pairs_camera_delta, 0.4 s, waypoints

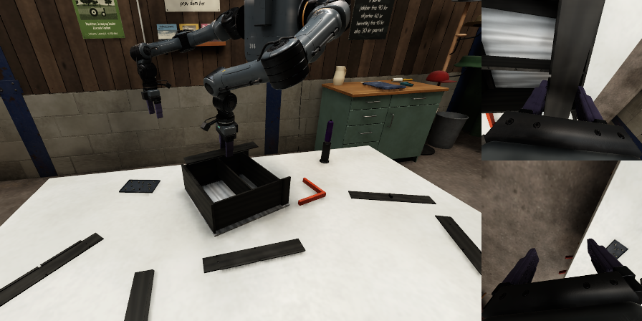R -439 -242 1205, 2 88 47, 64 35 -69, 94. L -59 -44 960, -1 82 58, -42 -53 74, 53. Base. Camera 581, -2 -89 -46

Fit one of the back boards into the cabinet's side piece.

R: position x=+0 y=+0 z=+0 | L: position x=-10 y=-1 z=+37 rotation rx=+0.7 ry=-4.1 rz=-2.6 grip=-12 | base forward=+0 left=+0 turn_left=+0.0
